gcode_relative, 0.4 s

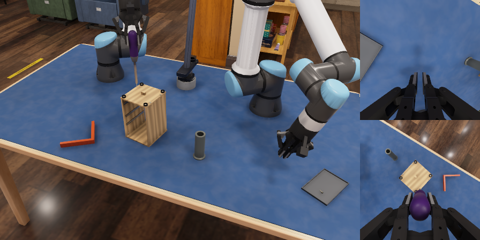R 395 -63 394, 30 18 -94, 53 -85 0, 31. L 481 540 119, -6 -31 -95, 19 -94 29, 10. Camera 1363 506 845, -75 -30 -59, -37 93 0

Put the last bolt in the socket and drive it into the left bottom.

T1 G91 G1 X0.0 Y0.0 Z0.0 A0.0 B0.0 C0.0 S21.6
T2 G91 G1 X12.4 Y87.4 Z-24.8 A8.1 B8.0 C11.4 S10.0
